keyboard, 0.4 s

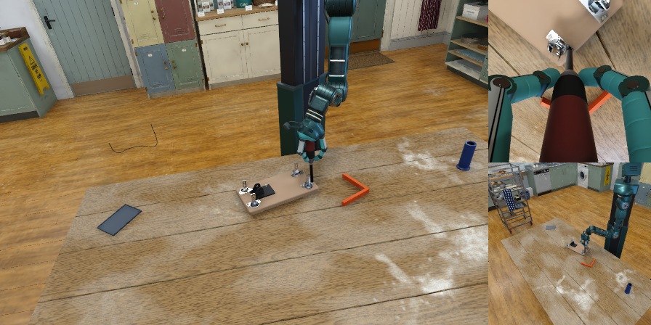R 176 721 1054, 0 100 0, 82 0 57, 24, tips 0 -20 151, 17 10 152, -18 10 152. Base. Camera 870, -6 56 82, 99 11 0

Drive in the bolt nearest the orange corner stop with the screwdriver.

> f1 x15
